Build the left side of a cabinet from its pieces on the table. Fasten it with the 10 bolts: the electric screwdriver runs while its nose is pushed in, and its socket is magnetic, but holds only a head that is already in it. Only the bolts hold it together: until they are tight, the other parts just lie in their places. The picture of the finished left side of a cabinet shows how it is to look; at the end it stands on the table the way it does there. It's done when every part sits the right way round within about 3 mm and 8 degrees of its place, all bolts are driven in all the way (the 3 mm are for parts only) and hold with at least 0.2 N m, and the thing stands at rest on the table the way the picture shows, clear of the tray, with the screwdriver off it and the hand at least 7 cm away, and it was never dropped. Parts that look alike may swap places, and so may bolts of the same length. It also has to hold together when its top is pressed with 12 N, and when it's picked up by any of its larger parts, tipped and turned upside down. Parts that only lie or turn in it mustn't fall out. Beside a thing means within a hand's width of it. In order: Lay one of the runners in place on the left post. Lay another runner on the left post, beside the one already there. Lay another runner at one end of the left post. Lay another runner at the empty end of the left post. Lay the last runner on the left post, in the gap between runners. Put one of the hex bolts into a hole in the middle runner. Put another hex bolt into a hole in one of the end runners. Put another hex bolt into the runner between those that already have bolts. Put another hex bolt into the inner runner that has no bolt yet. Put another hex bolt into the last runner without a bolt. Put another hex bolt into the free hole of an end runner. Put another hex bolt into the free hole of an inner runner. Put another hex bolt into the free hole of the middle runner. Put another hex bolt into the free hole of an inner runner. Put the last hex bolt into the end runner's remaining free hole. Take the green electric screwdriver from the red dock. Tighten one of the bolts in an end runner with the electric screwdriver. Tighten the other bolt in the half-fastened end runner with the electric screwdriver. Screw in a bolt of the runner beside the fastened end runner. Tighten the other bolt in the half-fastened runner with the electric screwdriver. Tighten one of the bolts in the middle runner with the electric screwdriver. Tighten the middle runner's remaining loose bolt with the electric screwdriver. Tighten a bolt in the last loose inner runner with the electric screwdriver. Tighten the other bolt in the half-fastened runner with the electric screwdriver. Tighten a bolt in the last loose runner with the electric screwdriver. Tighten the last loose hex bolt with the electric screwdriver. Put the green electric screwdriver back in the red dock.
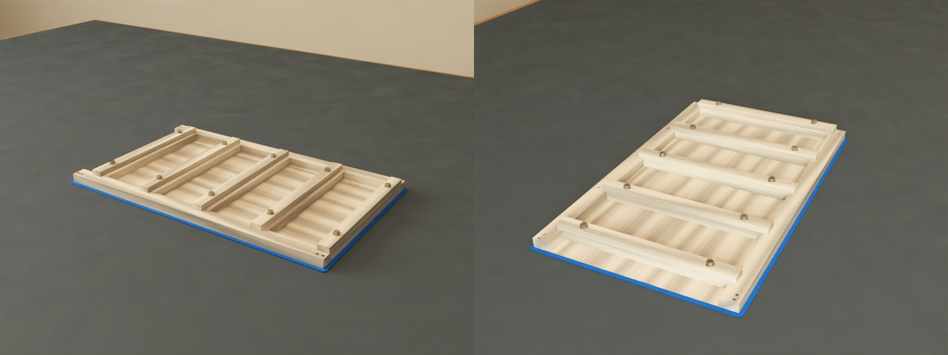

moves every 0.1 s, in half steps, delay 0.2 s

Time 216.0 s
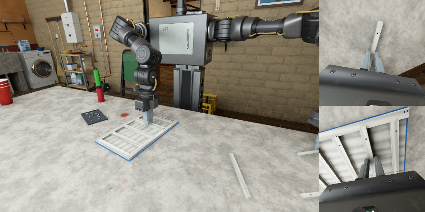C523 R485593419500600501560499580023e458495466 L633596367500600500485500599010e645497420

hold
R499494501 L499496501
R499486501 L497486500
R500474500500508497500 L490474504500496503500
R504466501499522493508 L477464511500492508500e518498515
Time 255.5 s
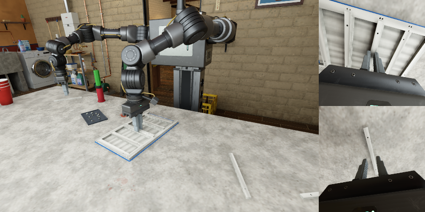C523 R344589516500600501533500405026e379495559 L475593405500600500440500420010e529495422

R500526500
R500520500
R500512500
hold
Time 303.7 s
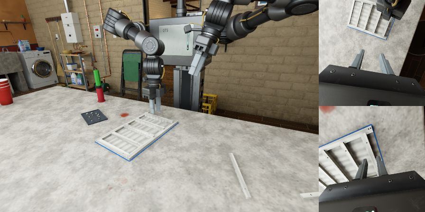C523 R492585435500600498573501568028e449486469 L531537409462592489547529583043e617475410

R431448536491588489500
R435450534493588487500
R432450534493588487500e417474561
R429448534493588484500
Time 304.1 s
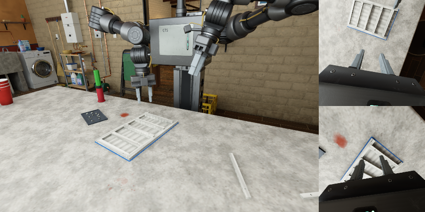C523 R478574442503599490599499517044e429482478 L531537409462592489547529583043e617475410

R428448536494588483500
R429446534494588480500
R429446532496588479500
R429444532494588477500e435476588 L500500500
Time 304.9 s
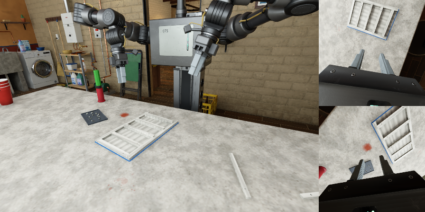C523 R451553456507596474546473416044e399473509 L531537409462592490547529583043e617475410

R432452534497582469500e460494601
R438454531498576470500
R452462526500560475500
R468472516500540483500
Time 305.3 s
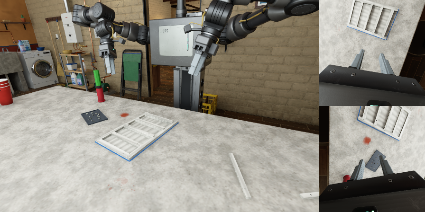C523 R438543462509594466486467407044e389473529 L531537409462592489547529583043e617475410

R482486507500520492500
hold
hold
hold
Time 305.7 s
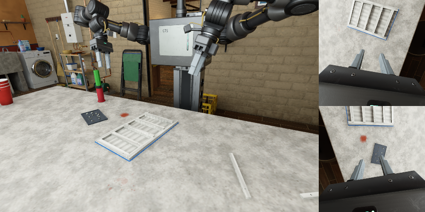C523 R430537466510592462454471416044e386473540 L531537409462592489547529583043e617475410

hold
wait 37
B499500502
R504500496500498500500 L507500499 B495500510
R514498483500496500500 L523500500500496500500 B488500524
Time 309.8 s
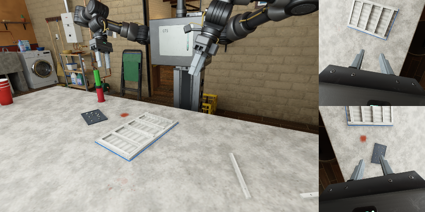C523 R430537466510592462453471416044e386473540 L531537409462592489547529583043e617475410

R530498467500492500500 L547498501500490500500 B480499540
R545496457499488501500 L566498504499488501500 B472499553
R551496457499486501500 L571498505499486501500 B467498562
R544496467500488500500 L557498508500488500500 B464498568
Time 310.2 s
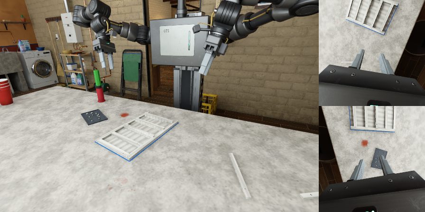C523 R439538460514592464461471412044e390472531 L545537413464592486539528587043e631476421

R531500474500492500500 L540498511500492500500 B462497572
R518500487 L523498508500496500500 B463498571
R508500494500498500500 L510500504 B464498568
R494498503500500500500 L496500499 B468498561
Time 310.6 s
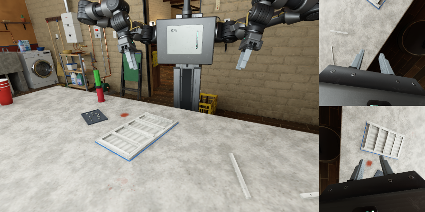C523 R474537450523592469487471405044e407471506 L588537433468592476513529595043e669478462

R480502506500502500500e487496516 L482500493501502499500 B472498553
R466502512499506499500 L467500485501506499500 B479499539
R451502516499510499500 L452500475501510499500 B486499524
R441502520500514500500 L440500469500512500500e462484456 B494500510
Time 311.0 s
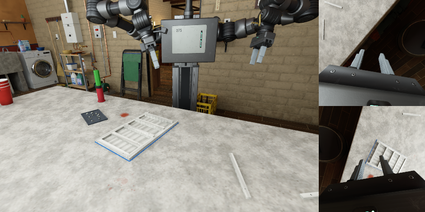C523 R498537452529592474506471404044e423471495 L614537458473592471495529596043e688478501

R441502520501514499500 L442500468500514500500
R452502517501510499500 L455500475500512500500
R472500511500506500500 L472500486
R489498509 L487500496
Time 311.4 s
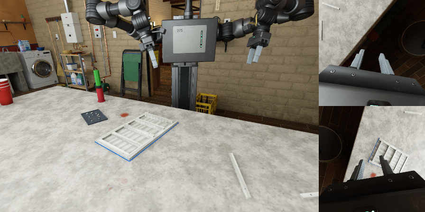C523 R493537458528592472502471404044e418472500 L609537459473592472498529596043e684476502

L497500500
hold
L499500499500502500500
R497500500
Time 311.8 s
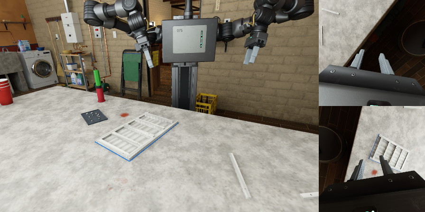C523 R490537459527592471499471404044e415473503 L605537457472592473501529596043e681475499

R499500501
hold
hold
hold
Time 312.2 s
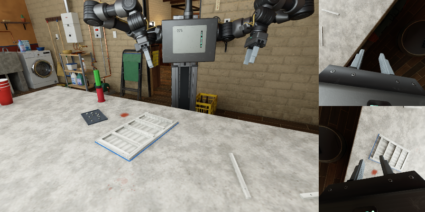C523 R489537459527592472499471404044e415473503 L605537457472592473502529596043e681475499

hold
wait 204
B506500500
B518500501
B532500501
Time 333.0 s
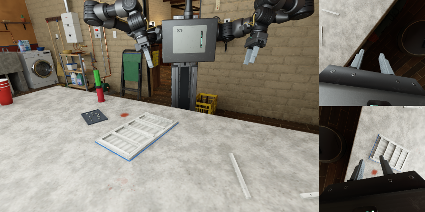C523 R489537459527592472499471404044e415473503 L605537457472592473502529596043e681475499

R501504490 B544500501
B554500501
B559500501
L500500500 B559500502
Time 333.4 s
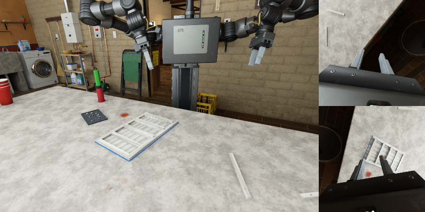C523 R490537444527592472500470404044e415473490 L606537442472592473501529596043e681475487

R501498501 L501498504 B557500502
B550500502
B540500501
B527500501
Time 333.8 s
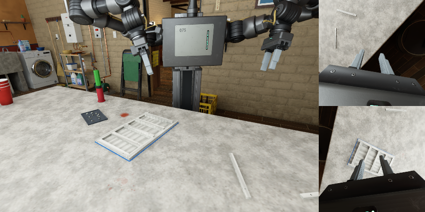C523 R491537418528592472500471404044e416473465 L606537417472592473501529596043e682475463

R499498507 B512500500
R494496511 L496494507 B503500496
R487496513500502500500 L487496501499502499500 B499500487
R475498514500506500500 L474498492500506500500 B499500475
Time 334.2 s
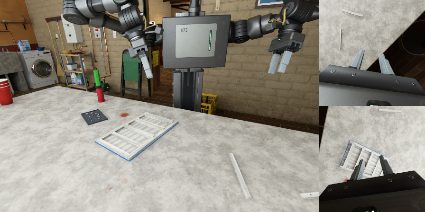C523 R491537408528592472500471404044e416473452 L607537407472592473501528596043e682475451

R462502516500510500500 L460502480500508500500 B500500464
R458502520499510499500 L455502480500510500500 B500500455
R458500526500510500500 L453500485500510500500 B500500445
R463498528500508500500 L458496492500510500500 B500500438
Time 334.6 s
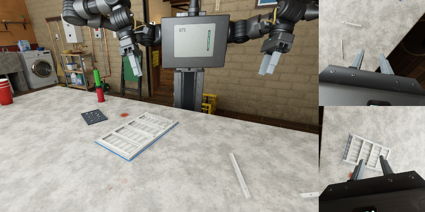C523 R476537417524592469488471405044e408474464 L591537402469592476513529595043e673475439

R470498527500508500500 L462498493500508500500 B500500431
R475500523500508500500 L467500496500506500500 B500500427
R480502520500506500500 L472500497500506500500 B500500422
R485500518500506500500 L476498502499506501500 B500500419
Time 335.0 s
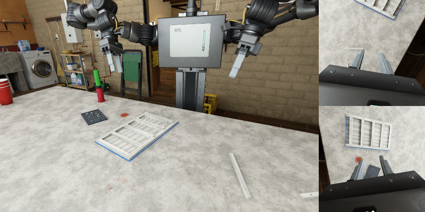C523 R450537439515592464465471411044e395476499 L557537395464592485536528589043e647474414

R489500517 L482498502 B500500419
B500500421
B500500422
R504498496 L506500500 B501500426
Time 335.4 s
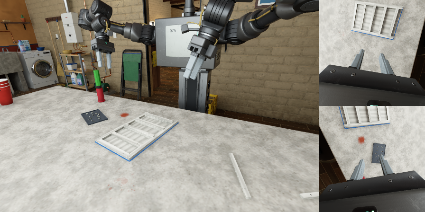C523 R429537469505592461442471424044e391477541 L521537398461592495558529576043e613474394

R506498489500498500500 L514500497500498500500 B501500432
R508500480500496500500 L520500494500496500500 B500500438
R510500473500494500500 L525500489500494500500 B500500448
R511498469501492501500 L531500486500494500500 B500500456
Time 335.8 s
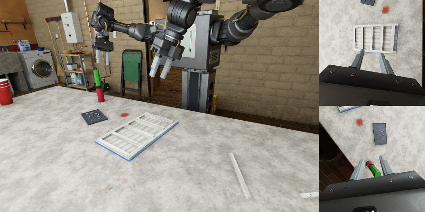C523 R419537495497592460428471437044e398477575 L495537406461592504573529562043e582474383

R510498462501492501500 L537500483500492500500e538496498 B500500466
R511500458500492500500 L539500480500490500500 B500500477
R511500455500490500500e496486459 L544500479500490500500 B500500488
R512500453500490500500 L544500479500490500500
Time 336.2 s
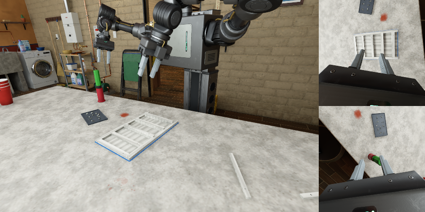C523 R417537504494592461424471442044e404476588 L486537411461592506577529557043e567475379

R511498458500490500500 L539500480500492500500
R508498469 L528500486500494500500
R503500483500496500500 L516500493
R500500494 L507498499500498500500
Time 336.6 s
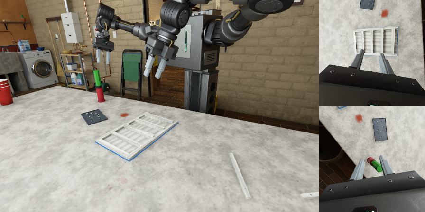C523 R419537497496592461427471438044e404473583 L492537407461592504574529560043e573475377

hold
L501500501
hold
hold
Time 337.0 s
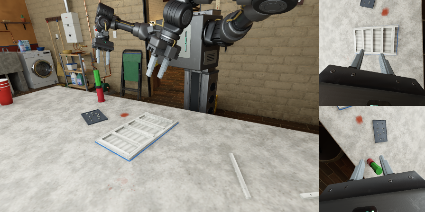C523 R419537495497592461427471438044e404473580 L494537407460592504573529561043e576476377

hold
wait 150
L503500497
L511504489499504499500e516494501
L525512477496508496500e528492503
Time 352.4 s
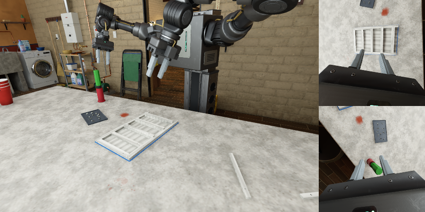C523 R419537495497592461427471438044e404473580 L494537407461592504573529561043e575476377

L544524459493514493500e544500501
L558536442491518489500e555506501
L566542430491522489500
L570544429490524487500e558518501
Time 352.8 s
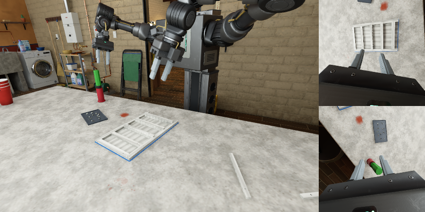C523 R419537496497592461427471438044e404473580 L499540402463593503577529557043e581475378

L572542430491526486500e552508504
L572538430491526486500
L573538429491526486500
L575540430491524486500e538516504
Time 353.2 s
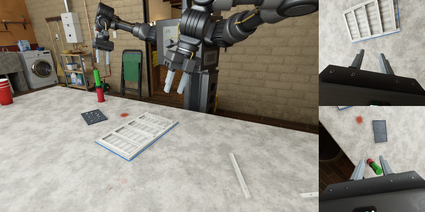C523 R419537495497592461428471438044e404473580 L512548388472596503588525541043e592478378

L575542430493524487500e534504505
L570540432493526487500
L570538432493526487500
L569538430494526486500
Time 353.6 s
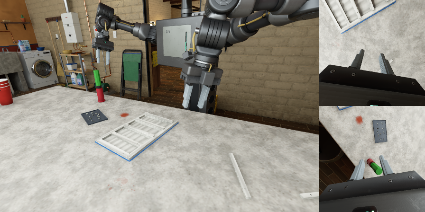C523 R419537495497592461427471438044e404473580 L527556374481598502595518524043e600481379

L569538430494526486500
L569542430496526484500e503508500
L567542432496526487500
L559534435497524489500
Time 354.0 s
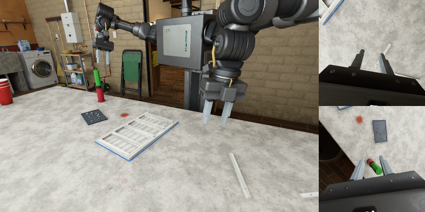C523 R419537495497592461427471438044e404473580 L541564360490600501599510506043e604484379

L545526452497516492500
L530516467497510492500
L514508486499506496500
hold
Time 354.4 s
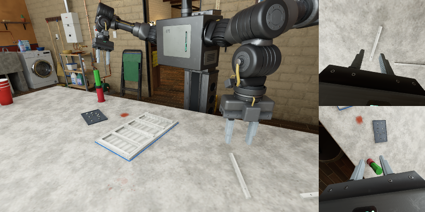C523 R419537495497592461428471438044e404473580 L553571347498600501599502490043e603486379

hold
hold
hold
hold
hold
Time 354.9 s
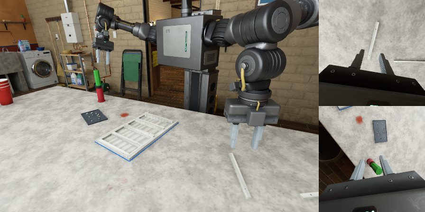C523 R419537495497592461428471438044e404473580 L555572345500600500599500487043e603486378

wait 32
L500500500500500500482
L501506499
L503514500
L504532501
L504550504
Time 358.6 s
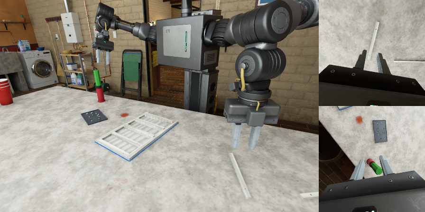C523 R419537495497592461428471438044e404473580 L555573345500600500599500487026e603486378

L504562504
L503564503
L503560503497498500500
L503552503e500532497
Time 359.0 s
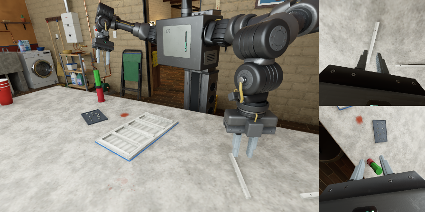C523 R419537495497592461428471438044e404473580 L555581346500600500599500487025e602490378

L501542501499500501500
L501532501
L500522500
L500516500
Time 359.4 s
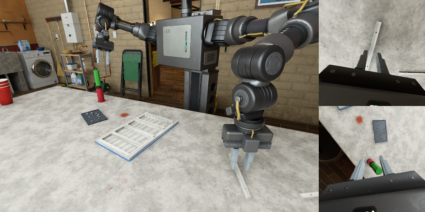C523 R419537495497592461427471438044e404473580 L556592346500600499599500488025e602496377

L500510500
hold
hold
L500498500500500500474
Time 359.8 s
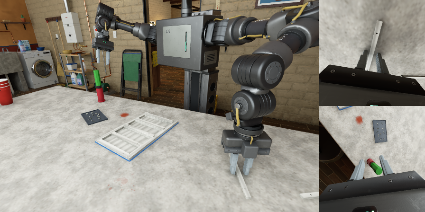C523 R419537495497592461427471438044e404473580 L556596346500600499599500488025e601498377

hold
hold
hold
hold
hold
